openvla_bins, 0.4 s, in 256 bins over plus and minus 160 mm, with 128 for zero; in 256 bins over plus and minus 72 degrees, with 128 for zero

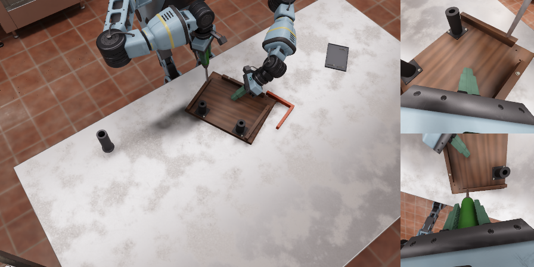R 23 -297 1318, 9 49 87, -42 81 -41, 33. L 143 -152 1420, -70 51 50, -5 -73 68, 0. Base. Camera 1961, 1 -48 -88

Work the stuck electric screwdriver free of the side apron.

128 128 128 128 128 128 0 128 128 128 128 128 128 1 128 128 128
